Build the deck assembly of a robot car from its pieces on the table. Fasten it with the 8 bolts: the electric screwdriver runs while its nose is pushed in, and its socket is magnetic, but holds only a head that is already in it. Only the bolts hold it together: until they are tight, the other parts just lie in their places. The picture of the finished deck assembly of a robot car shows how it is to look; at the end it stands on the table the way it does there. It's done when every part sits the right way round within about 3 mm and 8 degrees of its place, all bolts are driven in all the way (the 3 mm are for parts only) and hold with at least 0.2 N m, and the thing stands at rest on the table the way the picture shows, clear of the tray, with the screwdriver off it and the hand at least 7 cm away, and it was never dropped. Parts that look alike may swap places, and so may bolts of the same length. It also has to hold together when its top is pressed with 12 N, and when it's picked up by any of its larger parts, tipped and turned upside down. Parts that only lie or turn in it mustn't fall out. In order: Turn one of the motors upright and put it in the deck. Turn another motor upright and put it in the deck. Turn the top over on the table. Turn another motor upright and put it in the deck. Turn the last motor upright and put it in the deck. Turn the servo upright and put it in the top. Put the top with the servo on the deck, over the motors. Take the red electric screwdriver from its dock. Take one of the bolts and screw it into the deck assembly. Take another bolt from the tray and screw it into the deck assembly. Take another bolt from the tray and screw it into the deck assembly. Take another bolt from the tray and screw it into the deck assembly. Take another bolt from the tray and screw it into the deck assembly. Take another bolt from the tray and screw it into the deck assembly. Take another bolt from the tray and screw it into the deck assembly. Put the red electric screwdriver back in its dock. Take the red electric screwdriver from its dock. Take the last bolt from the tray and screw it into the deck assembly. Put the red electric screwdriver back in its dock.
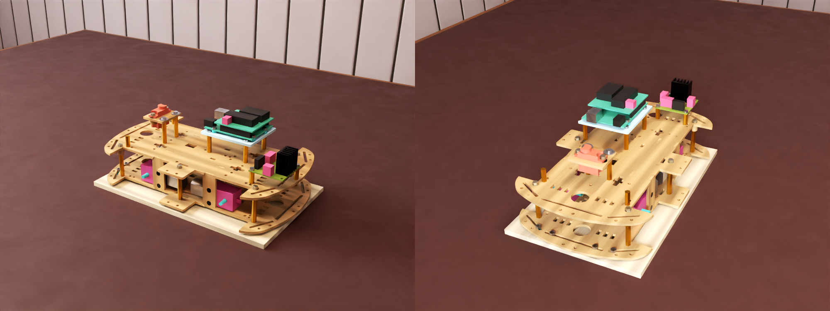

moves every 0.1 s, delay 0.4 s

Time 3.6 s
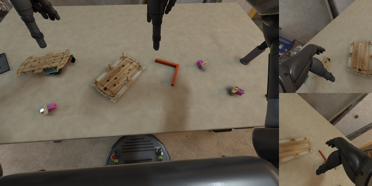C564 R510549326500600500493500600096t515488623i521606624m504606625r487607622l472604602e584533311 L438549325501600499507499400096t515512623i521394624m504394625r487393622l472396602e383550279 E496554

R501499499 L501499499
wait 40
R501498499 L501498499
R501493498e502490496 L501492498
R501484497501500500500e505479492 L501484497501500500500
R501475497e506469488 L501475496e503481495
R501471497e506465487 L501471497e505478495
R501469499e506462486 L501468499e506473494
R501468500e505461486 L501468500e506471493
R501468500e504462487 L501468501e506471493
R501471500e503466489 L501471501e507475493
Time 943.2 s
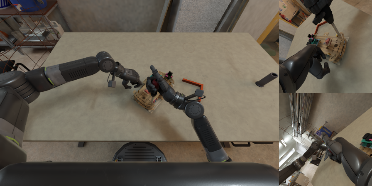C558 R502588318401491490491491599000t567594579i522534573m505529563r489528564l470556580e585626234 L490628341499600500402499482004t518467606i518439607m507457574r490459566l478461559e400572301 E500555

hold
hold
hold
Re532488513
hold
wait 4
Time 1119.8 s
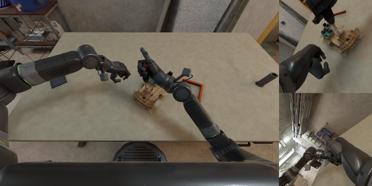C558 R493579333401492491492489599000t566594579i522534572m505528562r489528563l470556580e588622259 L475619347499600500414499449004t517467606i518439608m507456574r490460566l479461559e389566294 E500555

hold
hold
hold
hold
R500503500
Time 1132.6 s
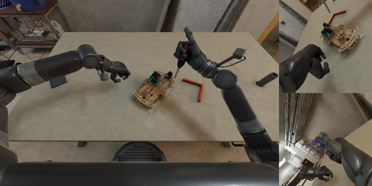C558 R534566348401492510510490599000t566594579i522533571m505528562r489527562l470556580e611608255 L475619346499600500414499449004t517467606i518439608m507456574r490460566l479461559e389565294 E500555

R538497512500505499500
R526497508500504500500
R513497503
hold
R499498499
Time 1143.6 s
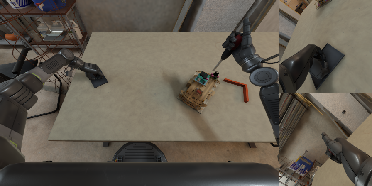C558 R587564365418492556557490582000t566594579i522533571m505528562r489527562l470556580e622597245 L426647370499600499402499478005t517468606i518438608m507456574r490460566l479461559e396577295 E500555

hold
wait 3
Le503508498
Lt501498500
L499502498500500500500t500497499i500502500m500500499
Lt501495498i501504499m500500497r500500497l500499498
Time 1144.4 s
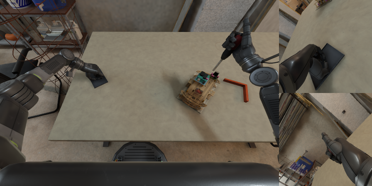C558 R587564365418492556557490582000t566594579i522533571m505528562r489527562l470556580e622597245 L427647371499600500402499478005t517468606i518439607m507456574r490460566l479461559e396578296 E500555

L498501498t501495498i501505498l501500497
Lt501496498i501504498m500500497r500500497l501500497
Lt500497499i500503499m500500497r500500497l501500498
L500499499i500502500m500500497r500500497l500500498
Lt500498500i500502500m500500497r500500497l500500498
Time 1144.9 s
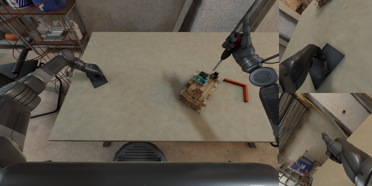C558 R587564366418492556557490582000t566594579i522533571m505528562r489527562l470556580e622597245 L427647371500600500402500478000t518464605i519442606m507456572r490460564l479461558e397580295 E500555

Lt500498500i500502500m500500497r500500497l500500498
Lt500497500i500502500m500500497r500499497l500499498
Lt500497499i500503500m500500497
Lt500501501i500500501m500500497l500499499
L499499500i500499501m500499500r499498500l500499500
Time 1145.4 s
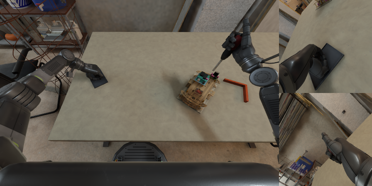C558 R587564366418492556557490582000t566594579i522533571m505528562r489527562l470556580e622597245 L427648370499600499402499478000t518460604i519446605m507456567r490460560l479461554e397580295 E500555

Lm500500503r500499502l500500502
L500499500t500499500i500500501m500500505r500500503l500500503
Lt500497499i500503500m500500503l500500502
L499499499t500495498i500504499m500500499r500500499l500499499
Lm500500497r500499497l500499498
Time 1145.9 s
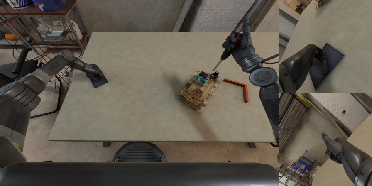C558 R587564366418492556557490582000t566594579i522533571m505528562r489527562l470556580e622597245 L427647370499600499402499478000t518460605i519446606m507456564r490458558l479459552e397580295 E500555

Lt500495498i501504498m500500497l500499498
Lm500499497r500499498l500499498
hold
Lr499499499
hold
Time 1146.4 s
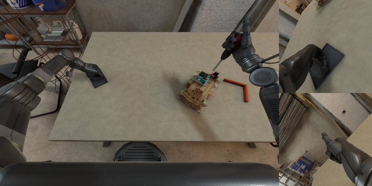C558 R587564366418492556557490582000t566594579i522533571m505528562r489527562l470556580e622597245 L427647371499600500402499478000t518459605i519446607m507456566r490458558l478459553e397580295 E500555

L500500499
Lr500500499
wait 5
Le501505499
hold
Lt500497498i500503498
Lt500498499i500503499
L500499499i500502499m500500501r500500501l501501501
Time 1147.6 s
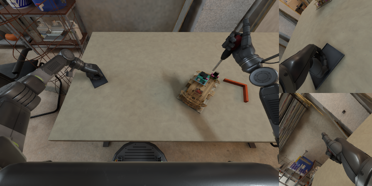C558 R587564366418492556557490582000t566594579i522533571m505528562r489527562l470556580e622597245 L427647371499600500402499478000t518459606i519446607m507455563r490457556l478458551e397580295 E500555

Lm500501502r500501502
L500498499t500499499i500501499m500501503r500501502l501501502
Lt500499500r500501502
L499496499m500500502r500501502l500501502
L499495499m500500502
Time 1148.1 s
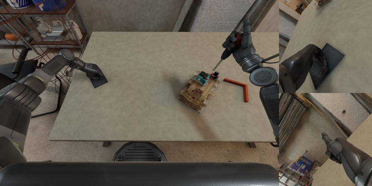C558 R587564365418492556557490582000t566594579i522533571m505528562r489527562l470556580e622597245 L427647370499600500402499478000t518460606i519446607m507455563r490457556l478458551e397581295 E500555

L499493499r500500502
L500492499m500500502l501500501
L500493499
Li500501500
Ll500500501
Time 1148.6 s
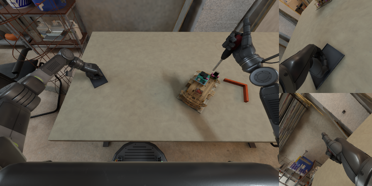C558 R587564365418492556557490582000t566594579i522533571m505528562r489527562l470556580e622597245 L427646370499600500402499478000t518459606i519446607m507456567r490459560l478460554e397580294 E500555

hold
hold
hold
hold
hold
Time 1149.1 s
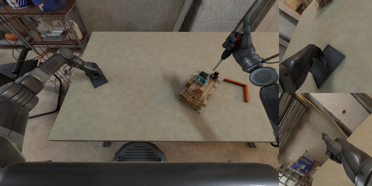C558 R587564365418492556557490582000t566594579i522533571m505528562r489527562l470556580e622597245 L427644370499600500402499478000t518459606i519446607m507456569r490459561l479460555e396580294 E500555

hold
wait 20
Li500502499
hold
hold
hold
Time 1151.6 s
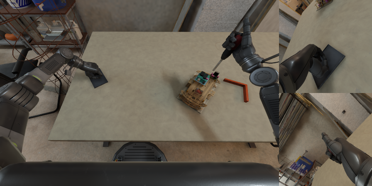C558 R587564365418492556557490582000t566594579i522533571m505528562r489527562l470556580e622597245 L427644370499600500402499478000t518459606i519446607m507456569r490459561l479460556e396580294 E500555

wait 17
L499497499
L499490499
L500483500
L500480499
L499483498
L498489499
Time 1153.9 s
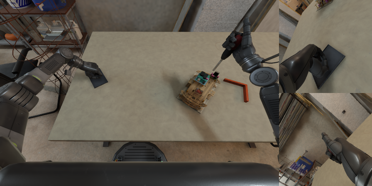C558 R587564365418492556557490582000t566594579i522533571m505528562r489527562l470556580e622597245 L427644370499600499402499478000t518459606i519446607m507456569r490459561l479460556e396580294 E500555

L499496499
hold
hold
hold
hold
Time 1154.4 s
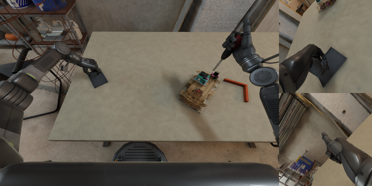C558 R587564365418492556557490582000t566594579i522533571m505528562r489527562l469556580e622597245 L426637370499600500402499478000t518459606i519446607m507456569r490459561l479460556e393577293 E500555

B500498500
B500492500
B500485500
B500477500
B500469500
B500462500
B500456500
B500451501
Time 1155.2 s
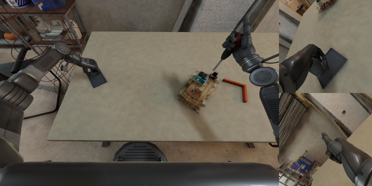C558 R587564365418492556557490582000t566594579i522533571m505528562r489527562l470556580e624597245 L427637370500600500402500478000t518459606i519446607m507456569r490459561l479460556e395577293 E500555

B500445501
B500442500
B500438500
B500435501
B500435501
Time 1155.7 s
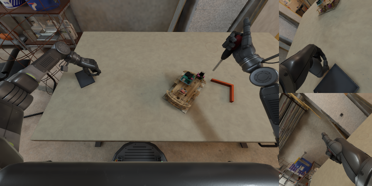C558 R587564365418492556557490582000t566594579i522533571m505528562r489527562l470556580e623597245 L427637370500600500402499478000t518459606i519446607m507456569r490459561l479460556e394577293 E500555

B500434500
B501433500
B501435500
B500436501
B500440501
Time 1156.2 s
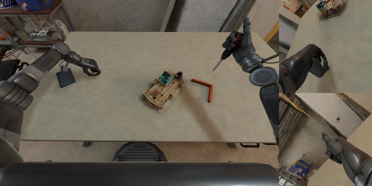C558 R587564365418491556557490582000t566594579i522533571m505528562r489527562l469556580e622597245 L426637370499600500402499478000t518459606i519446607m507456569r490459561l479460556e393577293 E500555

B500443500
B500447500
B500454500
B500460500
B500467500
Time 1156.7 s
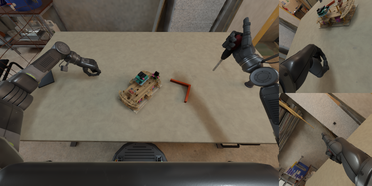C558 R587564365418491556557490582000t566594579i522533571m505528562r489527562l470556580e621597245 L426636370499600500402499478000t518459606i519446607m507456569r490459561l479460556e393577293 E500555

B500473501
B500480500
B500488500
hold
hold
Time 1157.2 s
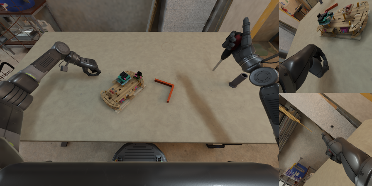C558 R587564365418491556557490582000t566594579i522533571m505528562r489527562l470556580e621597245 L426637370499600500402499478000t518459606i519446607m507456569r490459561l479460556e393577293 E500555

hold
hold
hold
hold
hold
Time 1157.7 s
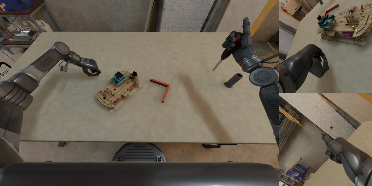C558 R587564365418492556557490582000t566594579i522533571m505528562r489527562l470556580e622597245 L426637370499600500402499478000t518459606i519446607m507456569r490459561l479460556e393577293 E500555

hold
Lt499499500
hold
hold
hold
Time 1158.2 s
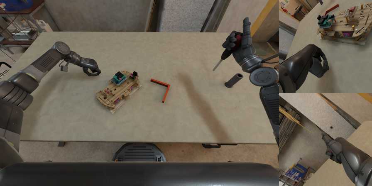C558 R587564365418492556557490582000t566594579i522533571m505528562r489527562l470556580e622597245 L426637370499600500402499478000t518459606i519446607m507456569r490459561l479460556e393577293 E500555

hold
hold
hold
hold
hold
